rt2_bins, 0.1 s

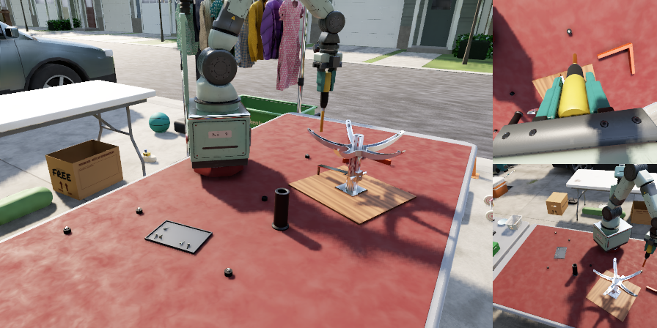R 396 -21 295, 0 0 -100, 95 31 0, 34. Camera -134 -1239 548, 18 90 -40, 98 -19 1

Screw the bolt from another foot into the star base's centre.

0 123 136 115 128 128 123 255
